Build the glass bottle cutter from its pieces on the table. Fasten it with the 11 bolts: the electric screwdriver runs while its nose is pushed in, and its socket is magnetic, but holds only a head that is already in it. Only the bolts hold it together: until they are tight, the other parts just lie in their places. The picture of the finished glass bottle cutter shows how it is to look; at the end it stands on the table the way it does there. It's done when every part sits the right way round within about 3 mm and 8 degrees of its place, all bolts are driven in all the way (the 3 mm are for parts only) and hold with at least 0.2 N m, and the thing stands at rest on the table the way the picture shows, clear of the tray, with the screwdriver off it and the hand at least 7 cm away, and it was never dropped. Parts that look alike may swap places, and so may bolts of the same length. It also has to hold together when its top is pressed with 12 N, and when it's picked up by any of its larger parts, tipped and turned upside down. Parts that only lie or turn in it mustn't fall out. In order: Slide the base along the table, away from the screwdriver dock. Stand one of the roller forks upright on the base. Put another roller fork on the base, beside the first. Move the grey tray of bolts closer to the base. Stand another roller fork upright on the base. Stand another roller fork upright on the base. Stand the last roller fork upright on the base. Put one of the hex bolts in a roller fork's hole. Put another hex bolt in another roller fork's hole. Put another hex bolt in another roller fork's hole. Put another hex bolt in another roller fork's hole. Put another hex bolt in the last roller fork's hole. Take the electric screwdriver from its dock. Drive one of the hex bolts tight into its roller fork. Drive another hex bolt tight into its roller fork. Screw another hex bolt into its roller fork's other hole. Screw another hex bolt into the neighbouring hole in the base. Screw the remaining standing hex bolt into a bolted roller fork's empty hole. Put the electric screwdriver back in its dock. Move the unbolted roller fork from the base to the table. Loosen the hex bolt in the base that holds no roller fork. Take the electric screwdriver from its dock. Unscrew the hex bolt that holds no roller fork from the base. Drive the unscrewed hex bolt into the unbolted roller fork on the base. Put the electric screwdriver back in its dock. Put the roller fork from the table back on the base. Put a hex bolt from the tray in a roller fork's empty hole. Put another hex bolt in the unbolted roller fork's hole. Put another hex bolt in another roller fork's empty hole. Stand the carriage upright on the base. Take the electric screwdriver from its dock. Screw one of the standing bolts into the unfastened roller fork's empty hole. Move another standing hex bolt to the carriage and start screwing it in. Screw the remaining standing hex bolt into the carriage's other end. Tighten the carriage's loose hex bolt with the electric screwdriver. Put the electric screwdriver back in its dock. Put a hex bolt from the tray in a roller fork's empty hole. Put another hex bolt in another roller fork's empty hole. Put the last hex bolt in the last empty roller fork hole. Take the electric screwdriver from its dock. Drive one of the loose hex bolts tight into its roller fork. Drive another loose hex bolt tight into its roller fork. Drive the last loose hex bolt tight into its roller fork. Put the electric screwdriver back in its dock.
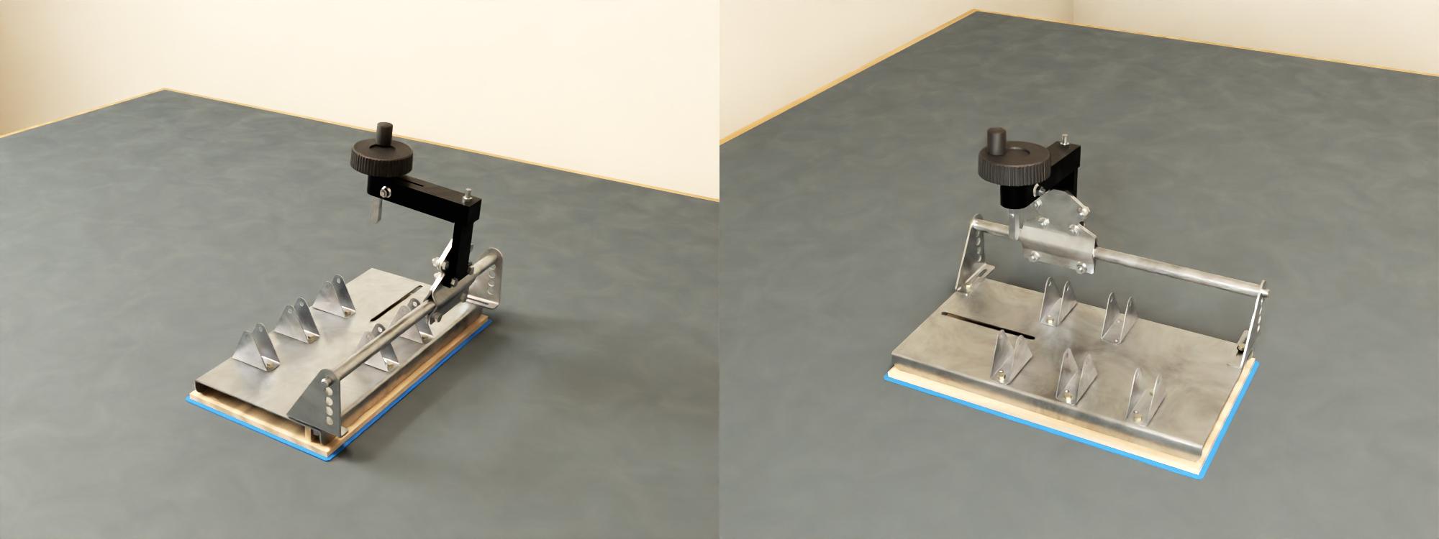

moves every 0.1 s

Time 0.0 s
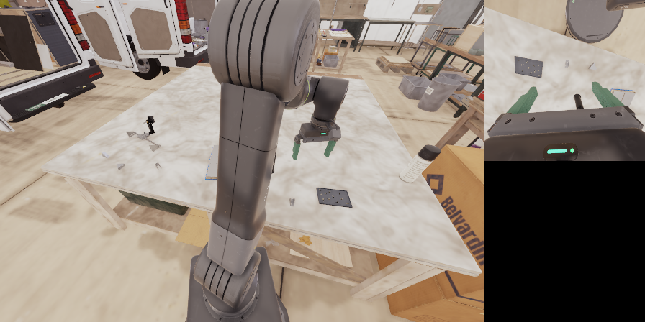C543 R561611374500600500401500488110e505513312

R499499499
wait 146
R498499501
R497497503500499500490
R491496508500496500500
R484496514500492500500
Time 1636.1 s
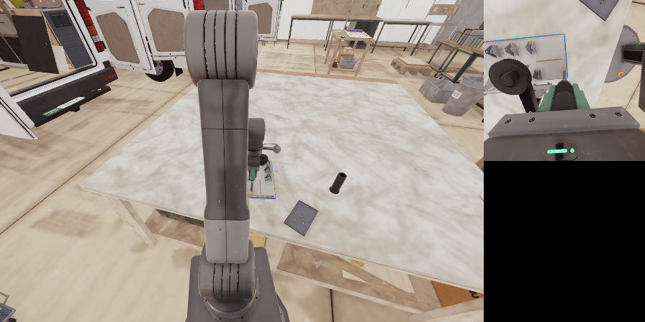C543 R511649385501600499495499400032e492519328

R500491500
R500490499
R500491499
R502491499
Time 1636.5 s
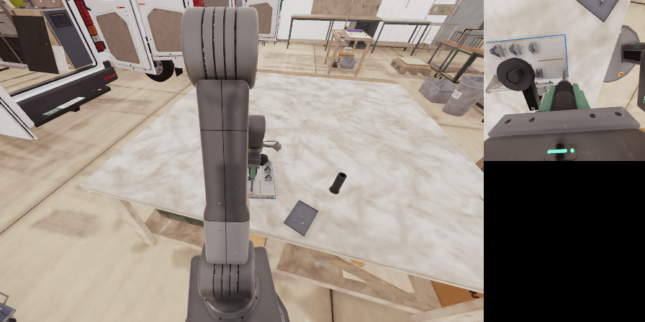C543 R511646385501600500495500400032e492518326

R508489500
R517485501
R528482501
R536479502
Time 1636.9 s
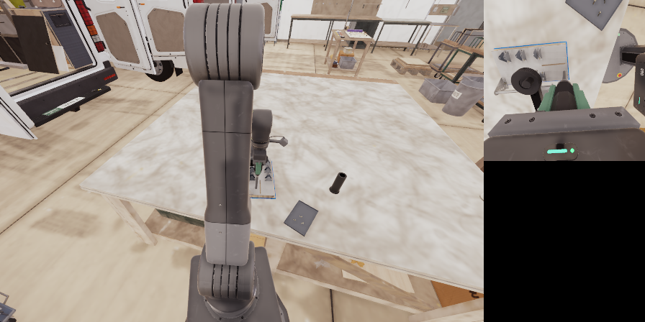C543 R518640386501600500495500400032e495517323

R541478503
R544476503
R545477504
R545478504
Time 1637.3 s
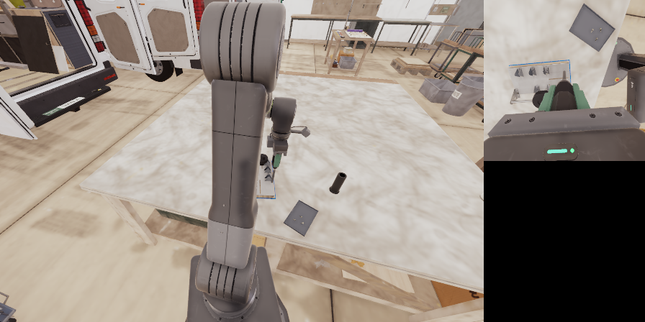C543 R536631387500600500495500400032e501517321

R546481504
R548484504
R549486503500500499500
R549487503
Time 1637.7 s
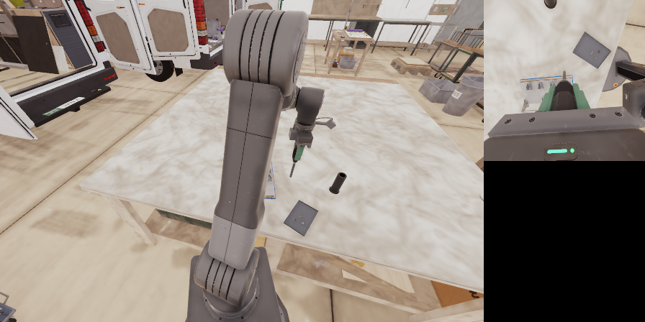C543 R557624389501600500495500400032e509519325

R548486502
R549486502
R549488502
R549491501
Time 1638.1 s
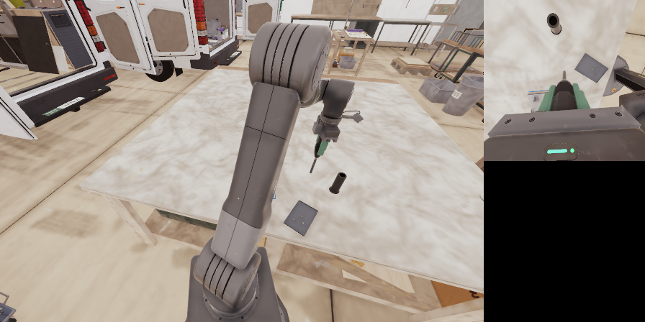C543 R578619390501600500495500400032e518523329

R549495501
R549498503
R549500504
R549500503
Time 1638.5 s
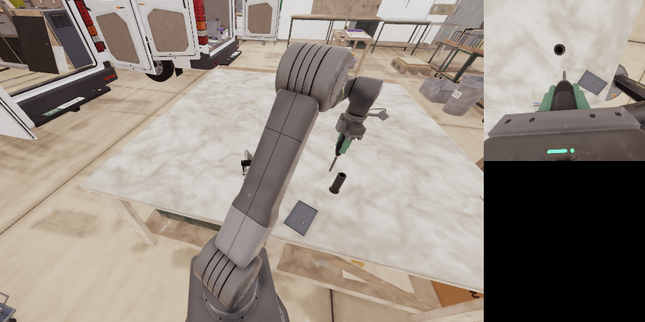C543 R597618391501600499495499400032e531531335

R543500502
R533502503
R521503502
R510503500
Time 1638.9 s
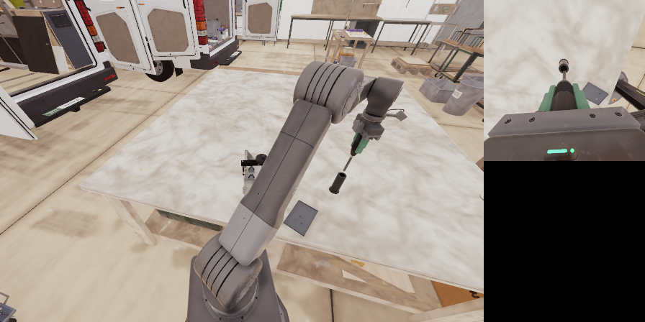C543 R614620393501600499495499400032e541539340

R503501499
hold
hold
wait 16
R499499499
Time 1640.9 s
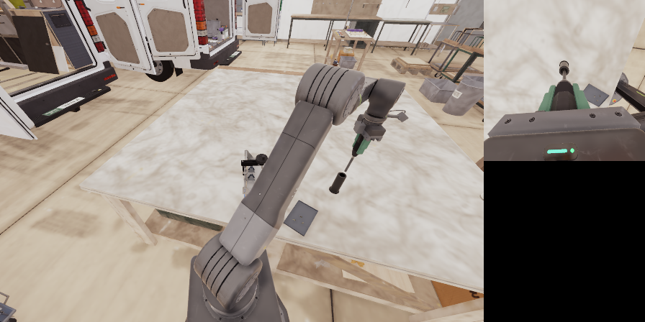C543 R615621393501600499495500400032e542540340

R498502499
R498507499
R497511500
R497516500
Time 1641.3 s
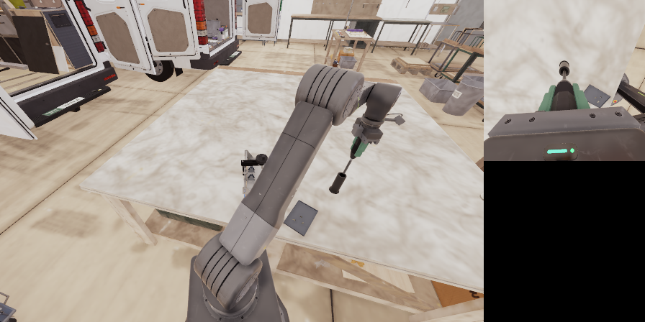C543 R615625393501600499495500400032e542541340

R497522499
R498527498
R499529497
R499529498
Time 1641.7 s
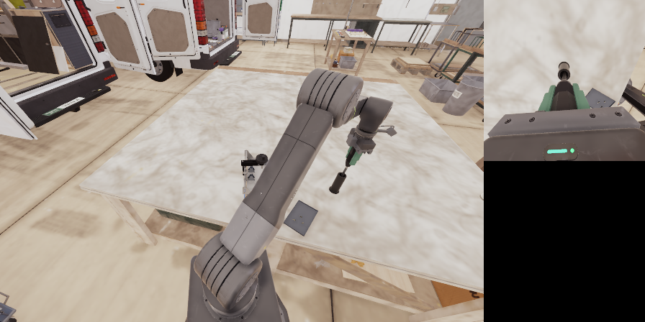C543 R614637393501600499495499400032e543543342

R499529499
R498528500
R498525499
R499520499
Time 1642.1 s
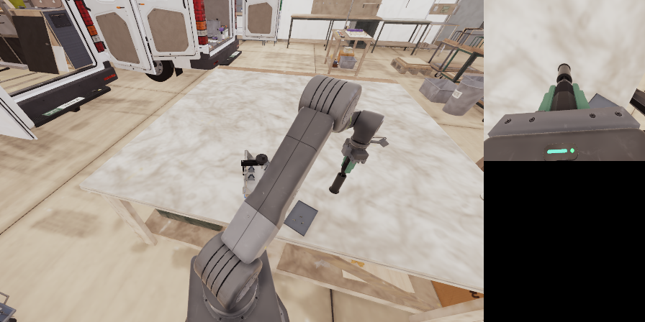C543 R614650393501600499495499400032e546547345

R499515499
R499509499
R499503499
R499500499
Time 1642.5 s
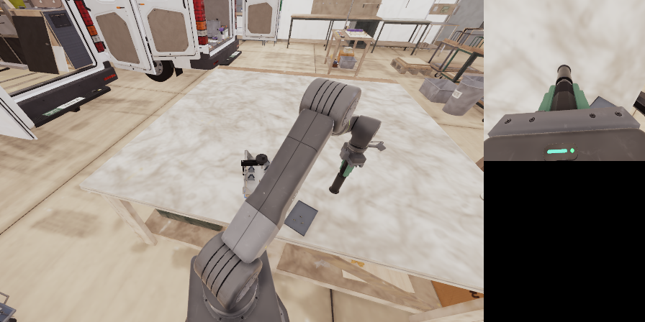C543 R614653393501600500495500400032e547549346

hold
hold
hold
hold
hold
R499500499500500500518
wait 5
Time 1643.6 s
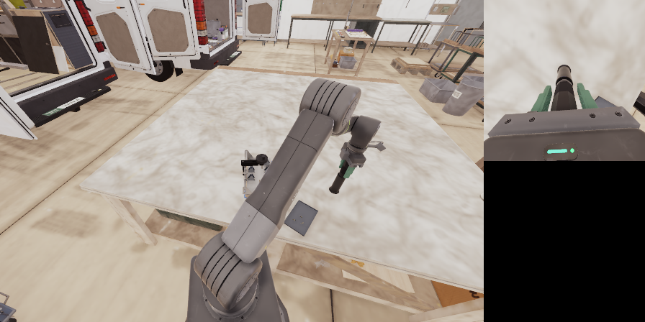C543 R614654393501600499495499400050e547549347

R500499499
R500493499
R500484499
R500470499
R500461499
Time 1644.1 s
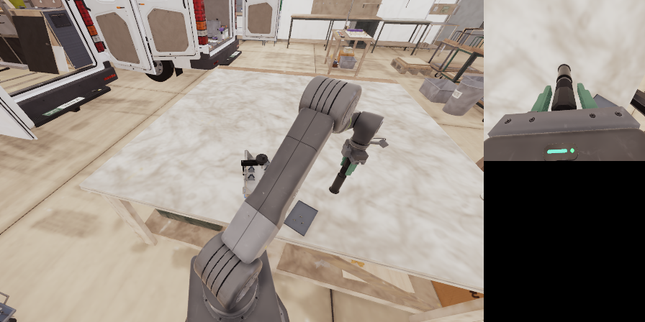C543 R614649393501600499495499400050e546547345

R500457499
R500459499
R499468499
R499479500
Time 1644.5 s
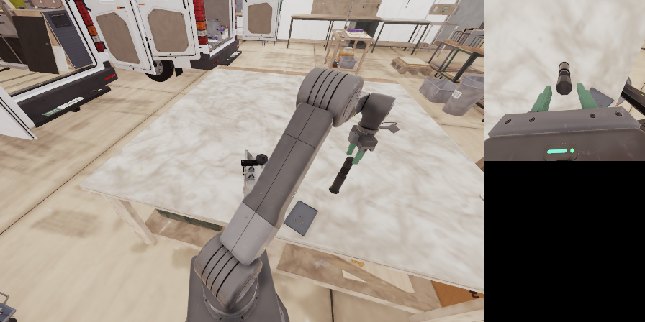C543 R615632393502600500495500400050e543542342

R499490500
hold
hold
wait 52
R499498499
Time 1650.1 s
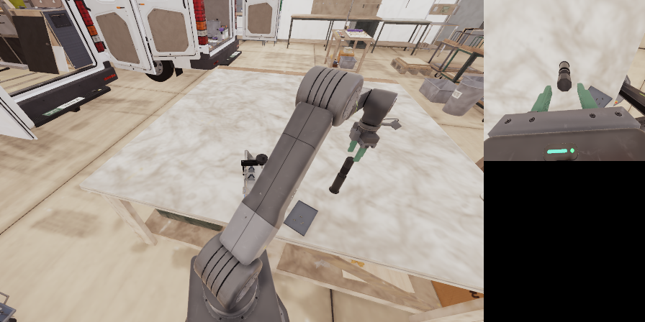C543 R615629393501600499495499400050e542542341

R498496498500502500500
R495495496500505501466
R491495493500511503500
R488495490500518506500
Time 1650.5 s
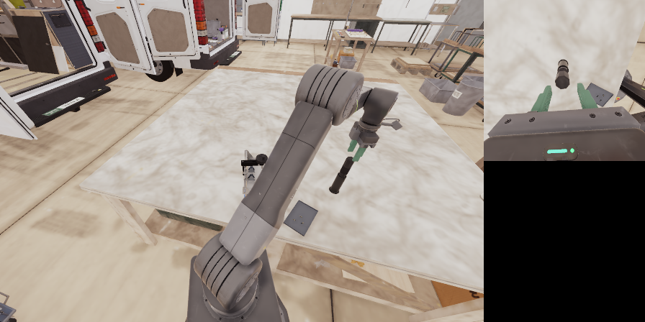C543 R613628392499600499486499401049e542540340

R484497487500525508500
R481500485499530509500
R479503484498532509500
R479503485497532509500
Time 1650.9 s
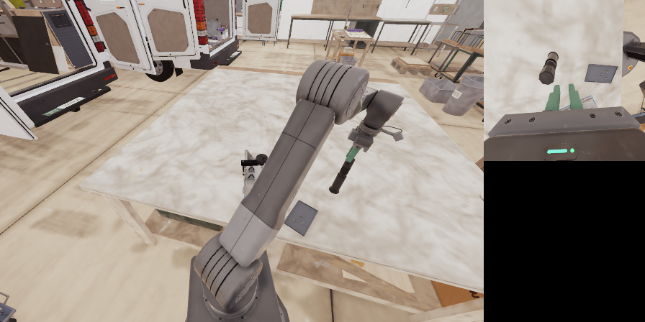C543 R605628386487599501448494415016e541537337

R479504484496531509500
R480506485496531510500
R482507486495530510500
R483509488495529509500
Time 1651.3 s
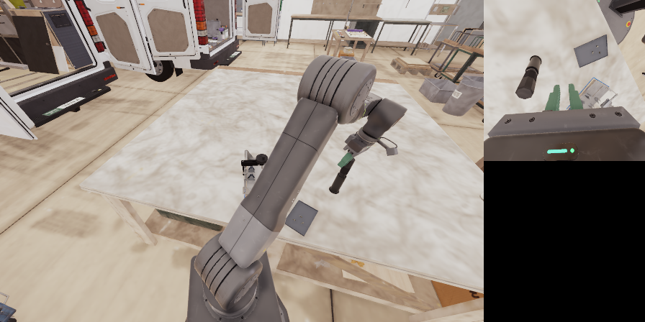C543 R597631380475597504417480447016e541535333

R483511488494529509500
R483511488493529509500
R485511488493528510500
R485512488493527510500
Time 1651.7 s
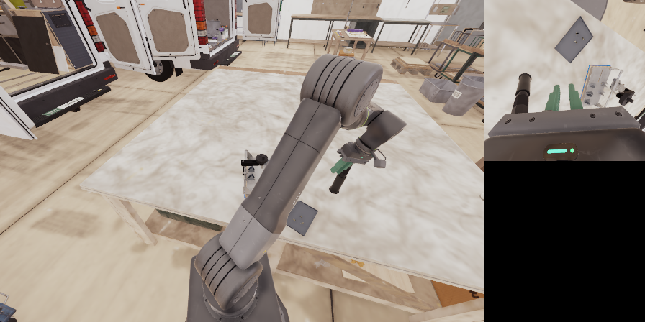C543 R591636376464593508407465488016e541534331

R484513488493527509500
R484513488492527509500
R485512488491526510500
R485513488491525510500
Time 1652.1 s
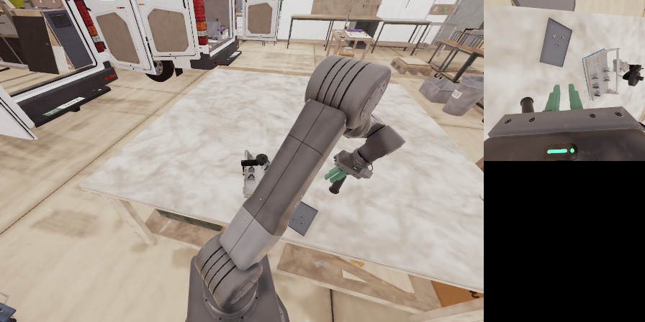C543 R585641371457589513414455524016e543534328

R485515488491525510500
R485516489491525510500
R485515490491525510500
R486514490490524510500
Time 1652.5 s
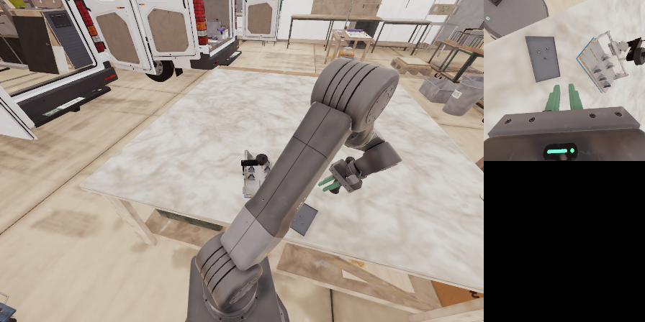C543 R578648367449584520441449563016e545535327

R487516491490523510500
R487518492489523511500
R489519493489524511500
R490520493489523511500
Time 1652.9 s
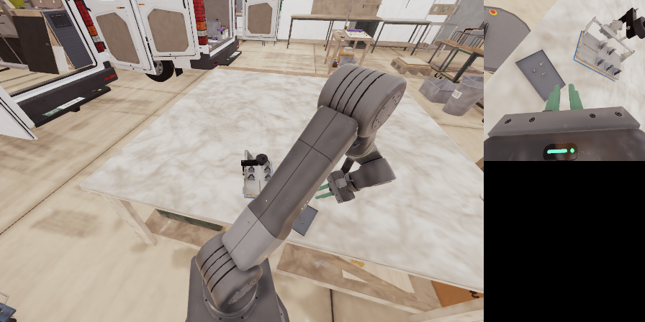C543 R573656363444579526476455586016e550537326

R488520493489522511500
R487518492489522511500
R488517491489522511500
R490517491489521511500
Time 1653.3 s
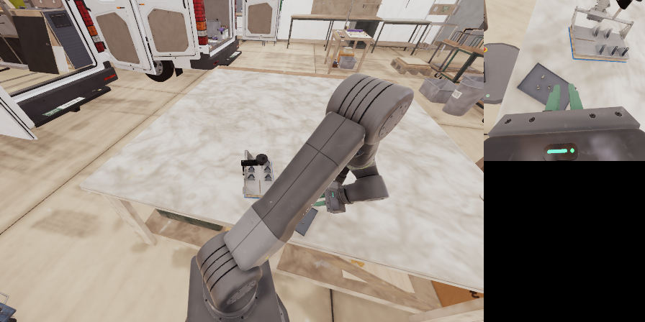C543 R568664360441574532512469594016e555541326

R489518492489521512500
R489519492489521512500
R488520492489519511500
R490519493491516510500
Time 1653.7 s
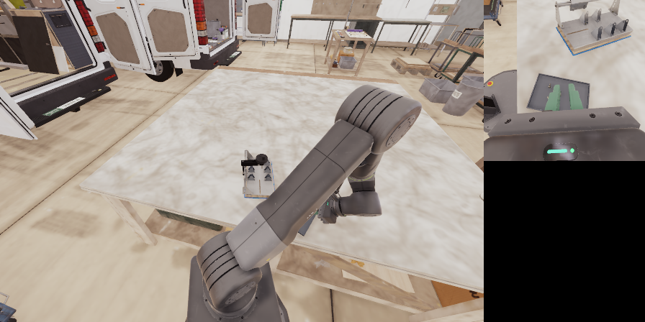C543 R564673357439569539544489589016e560546326

R492517494493513508500
R494514496496509505500
R497511499498504502500
R499507500499501501500
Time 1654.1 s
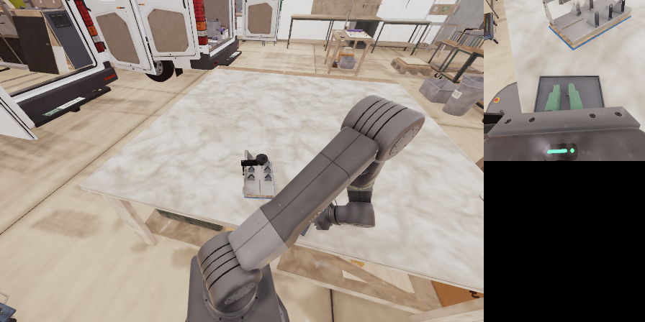C543 R561679355439567542557499582016e565551326

R499503500
hold
hold
hold
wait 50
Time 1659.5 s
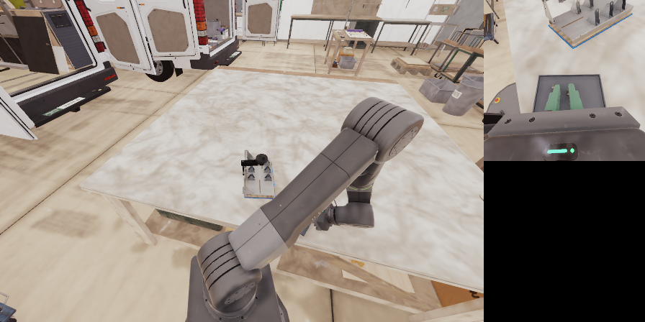C543 R561680355439567542557500582016e565552327

R500501500500500500495
R501503501
R501505501
R501506500
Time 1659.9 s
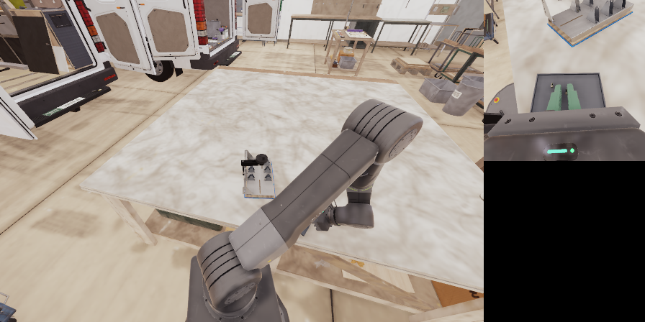C543 R562682356439567542557500582011e566553327

R501506499
R500504499
hold
R499500500
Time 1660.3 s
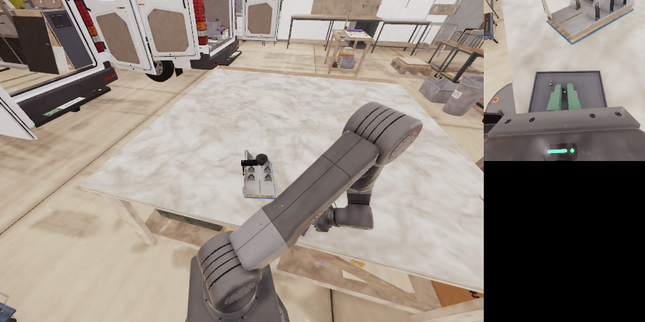C543 R562683356439567542557500582011e567555327

hold
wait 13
R499499500
R498499500
R499499499
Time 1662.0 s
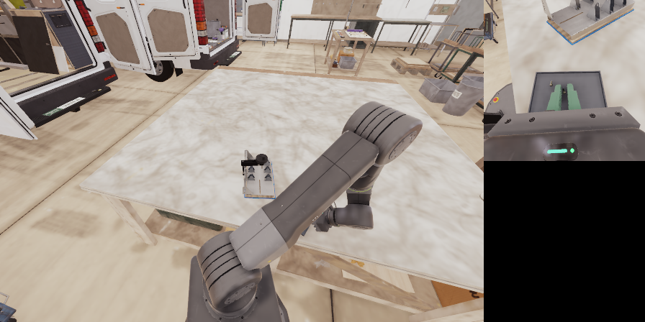C543 R562683356439567542557500582011e567555328

hold
hold
R499500499
hold
hold
R500500500
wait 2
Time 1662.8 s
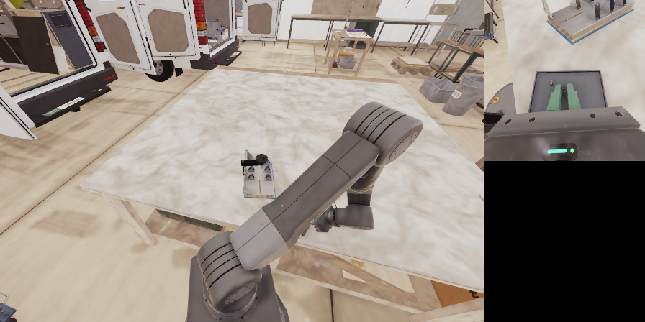C543 R562683355439567542557500582011e568555327

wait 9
R499500500500500500497
hold
hold
hold
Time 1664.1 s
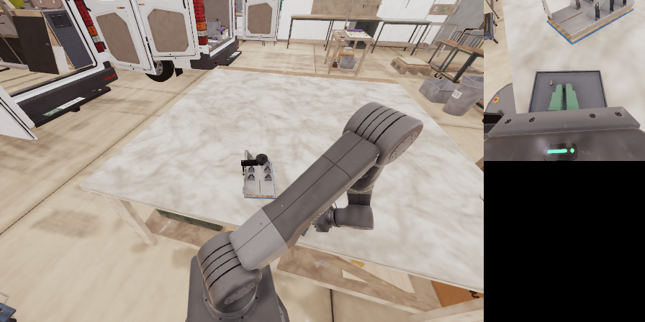C543 R562683355439567542557500582007e568555327

R499500499500500499497
hold
R499500500500500500500
R499500500500500500507
hold
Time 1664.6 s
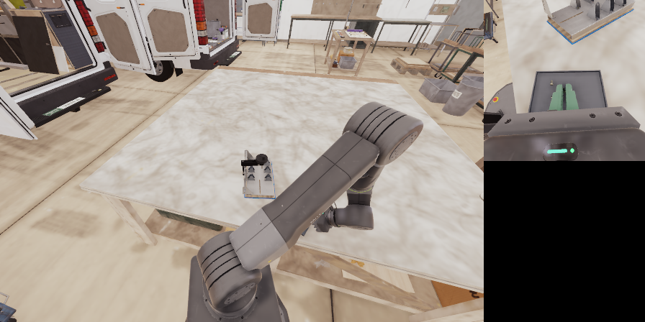C543 R562683355439567542557500582006e567555327

hold
hold
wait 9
R499497500
R498493500
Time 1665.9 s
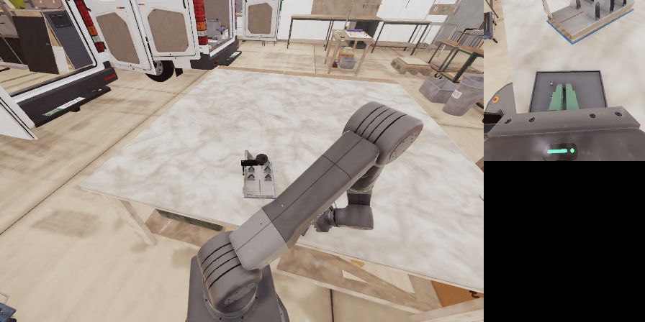C543 R562683355439567542557500582006e567554327

R498488501502497499500
R498485503505494497500
R497485506508490495500
R496486509511486493500
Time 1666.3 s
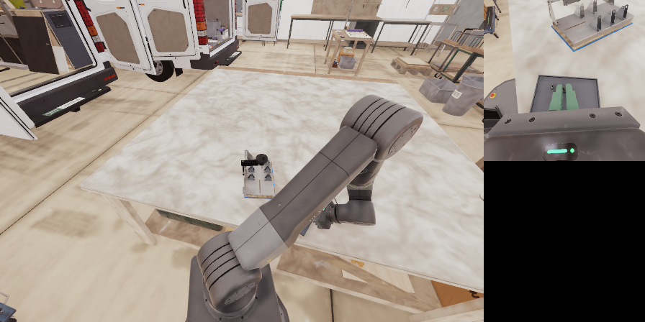C543 R562677357438567541549492587006e564550327

R496487510513483492500
R495487510514482492500
R495489510515482492500
R495489510515482492500
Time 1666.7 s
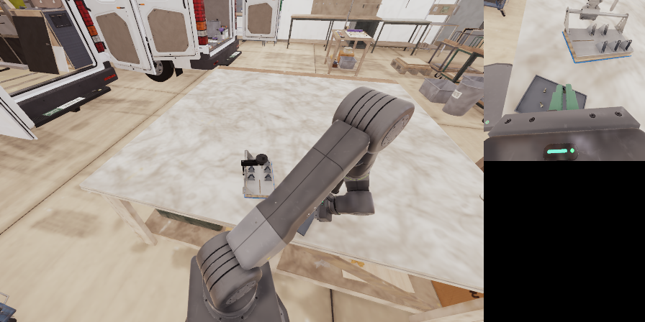C543 R560672361436566539524469592006e560547329

R495489510515481493500
R495489510516481493500
R494489510516482493500
R494489510515482492500
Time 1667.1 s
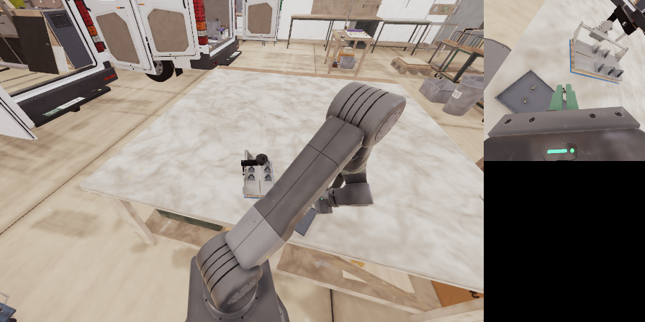C543 R559668365433565536498450587006e557546331

R494489511515482493500
R494489512516482493500
R494491512516482493500
R494492512516482494500
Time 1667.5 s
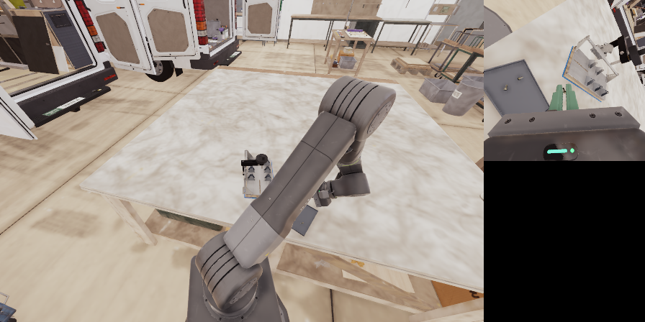C543 R556664370431565532470434568006e553544334

R495495512516482494500
R495497513516482494500
R494498513517481494500
R494498514517481494500
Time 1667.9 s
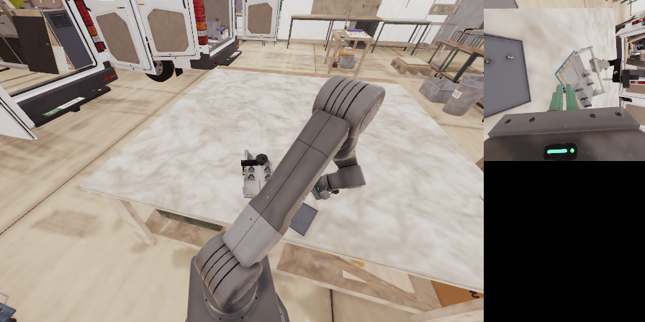C543 R554662376428564528446424536006e551545337

R494497514517482494500
R493497514517482495500
R492498514517482495500
R493498514517482495500
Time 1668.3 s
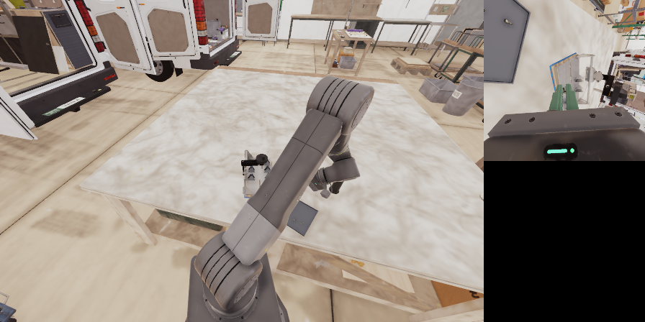C543 R552661382426563524435424500006e549546342

R494497514517482495500
R494497513517482496500
R494498514517482496500
R494500514517483496500
